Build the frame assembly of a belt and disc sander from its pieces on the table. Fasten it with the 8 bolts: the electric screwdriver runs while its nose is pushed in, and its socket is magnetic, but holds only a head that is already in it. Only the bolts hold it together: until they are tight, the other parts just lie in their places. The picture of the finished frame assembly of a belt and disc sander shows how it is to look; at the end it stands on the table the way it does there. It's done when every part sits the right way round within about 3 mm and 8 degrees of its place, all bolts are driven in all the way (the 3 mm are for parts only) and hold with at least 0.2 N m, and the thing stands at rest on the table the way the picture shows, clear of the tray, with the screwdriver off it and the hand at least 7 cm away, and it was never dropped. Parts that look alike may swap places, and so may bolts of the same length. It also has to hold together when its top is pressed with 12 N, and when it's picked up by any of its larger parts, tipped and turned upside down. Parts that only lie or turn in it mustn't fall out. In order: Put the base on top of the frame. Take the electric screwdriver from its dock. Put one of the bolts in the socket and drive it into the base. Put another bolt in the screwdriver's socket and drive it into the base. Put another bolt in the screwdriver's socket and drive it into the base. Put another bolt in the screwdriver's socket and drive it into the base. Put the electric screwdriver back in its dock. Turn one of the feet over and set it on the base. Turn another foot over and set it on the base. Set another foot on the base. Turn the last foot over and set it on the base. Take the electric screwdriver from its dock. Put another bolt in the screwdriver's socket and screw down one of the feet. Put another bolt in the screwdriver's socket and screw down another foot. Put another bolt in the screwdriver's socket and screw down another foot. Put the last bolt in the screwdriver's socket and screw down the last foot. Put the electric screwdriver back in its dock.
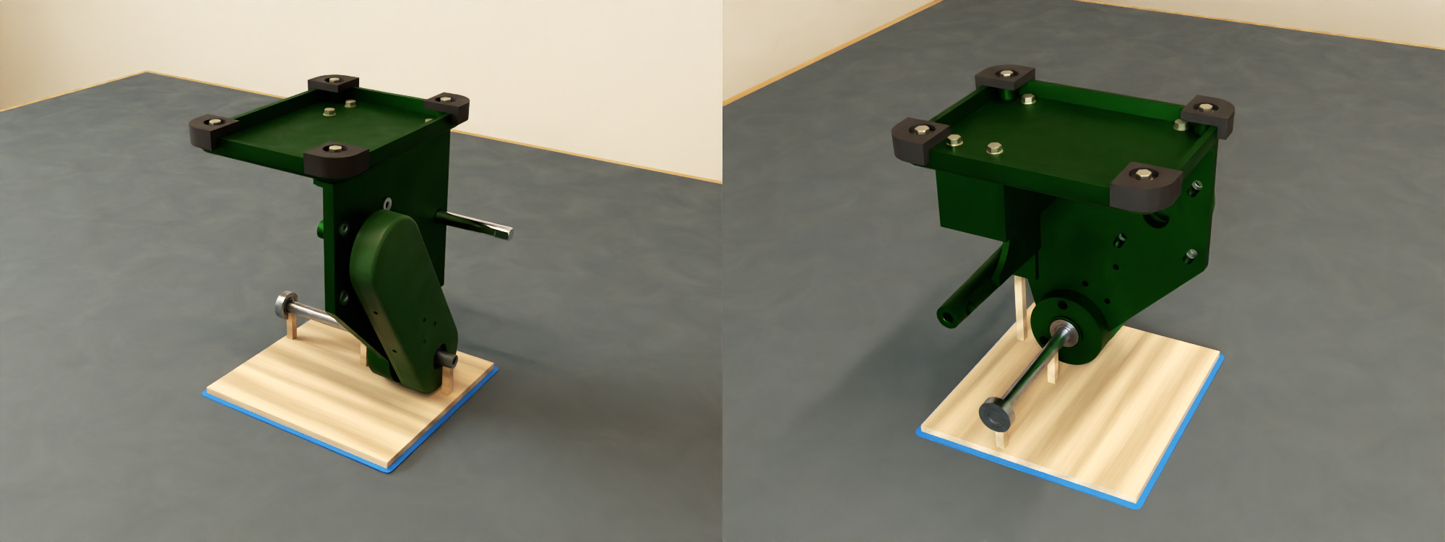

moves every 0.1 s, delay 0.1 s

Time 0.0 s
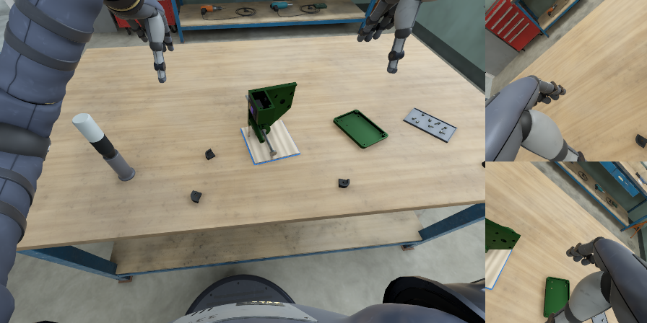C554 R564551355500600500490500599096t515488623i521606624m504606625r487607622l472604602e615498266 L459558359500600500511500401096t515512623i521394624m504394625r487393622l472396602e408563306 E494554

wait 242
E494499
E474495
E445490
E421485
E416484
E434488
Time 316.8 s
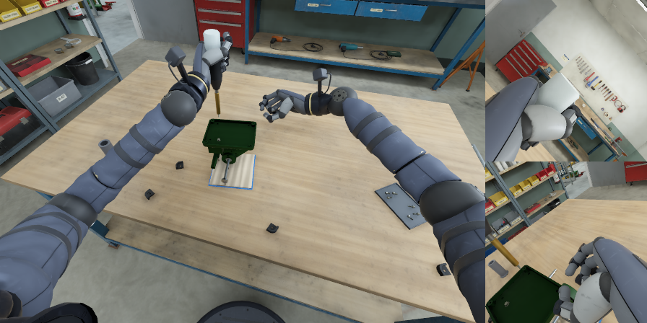C550 R512601386420557479473499596007t517532606i518563608m506544574r490540566l479539560e588581299 L494556390587492549550519416000t537435602i520465573m505467573r491472570l479472568e410601300 E507550

R489506525503498486500 L497514502l499488480
R493504517502499490500 L500509499
R497502508
R499501502501500499500
hold
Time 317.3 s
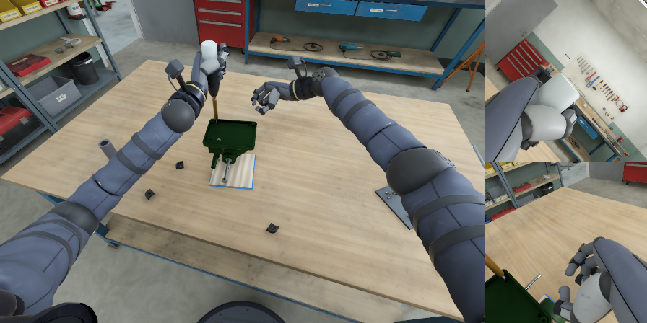C550 R508603394431569478471501596007t517532606i518563608m506544574r490540566l479539560e576574306 L493561391586492550550520416000t537435602i520465573m505467573r491472570l480472568e411604297 E507550

hold
hold
hold
hold
hold
Lr499486481
Lt496491495
Ll498489480
hold
hold
Lt497491494
hold
Ll499488480
hold
hold
Lr498486481
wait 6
Lt498491494
Ll498489480
hold
hold
hold
hold
hold
L502501498l499488480
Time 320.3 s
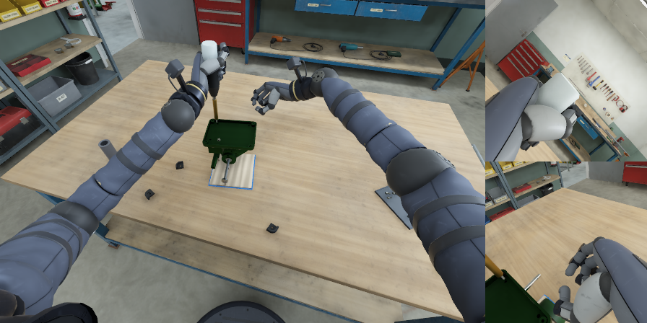C550 R508604394430569479471500596007t517532606i518563608m506544574r490540566l479539560e576574306 L493561391586492550550519416000t537435602i520465573m505467573r491472570l479472568e411604297 E507550

L503503496
L503502497t497491495
hold
L500500499
L500501499
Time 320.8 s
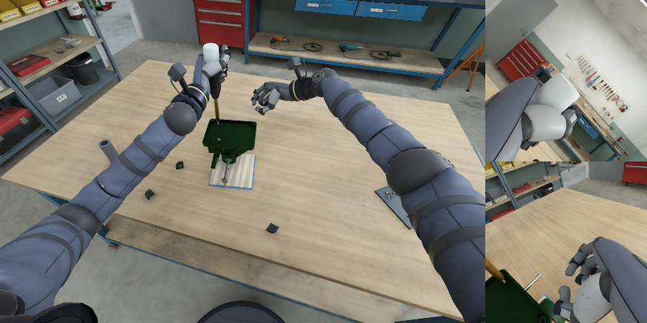C550 R508604394430569479471500596007t517532606i518563608m506544574r490540566l479539560e576574306 L494562390586492550550519416000t537435603i520465573m505467573r491472570l480472568e412605297 E507550

L500501499
Lt497491494
hold
hold
hold
Lt497491494
Ll498489480
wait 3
L500500500
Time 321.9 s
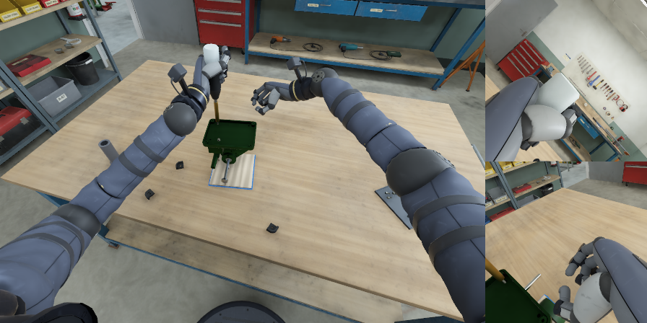C550 R508604394430569479471500596007t517532606i518563608m506544574r490540566l479539560e576574306 L494562390586492550550520416000t537435602i520465573m505467573r491472570l479472568e412605297 E507550

L500498500
L500497500l499488480
L499497501
L499497501500500500500
L499498500
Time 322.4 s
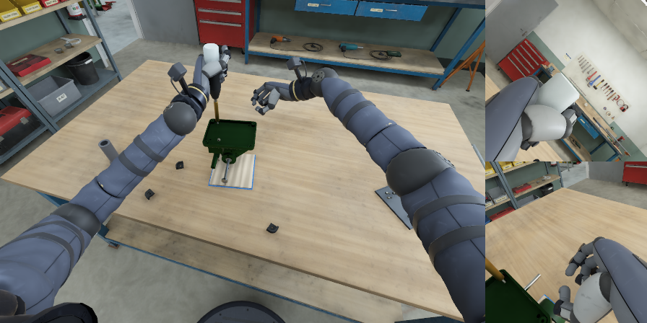C550 R508604394430569479471500596007t517532606i518563608m506544574r490540566l479539560e576574306 L493562391586492550550519416000t537435602i520465573m505467573r491472570l480472568e412605297 E507550

hold
L500501499e496497501
L500502499
L500501500
hold
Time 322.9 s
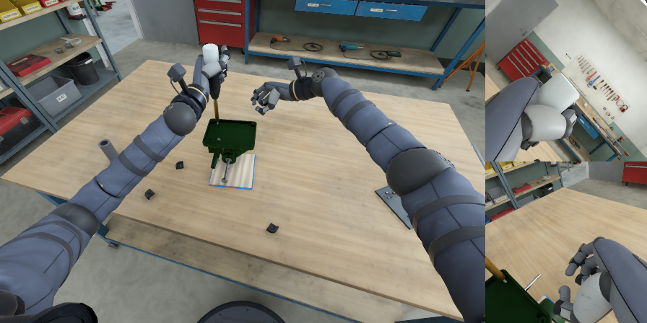C550 R508603394430569479471500596007t517532606i518563608m506544574r490540566l479539560e576574306 L493562391586492550550519416000t537435602i520465573m505467573r491472570l480472568e411604297 E507550

hold
Ll498489480
hold
Lt497491495
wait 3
Ll499488480
L500500500
L500501500
L500501500
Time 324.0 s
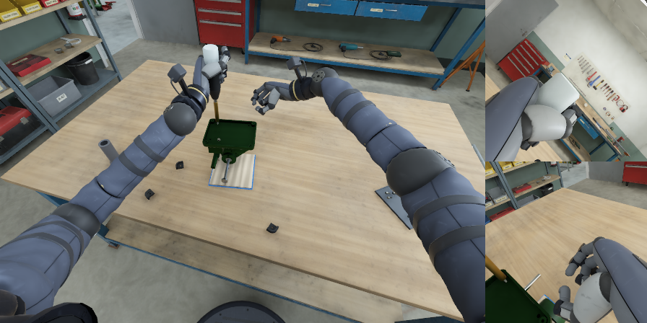C550 R508603394430569479471500596007t517532606i518563608m506544574r490540566l479539560e576574306 L493563391586492550550519416000t537435603i520465573m505467573r491472570l480472568e412605297 E507550

hold
L500501500
L501502499
Lt497491494
L500500499
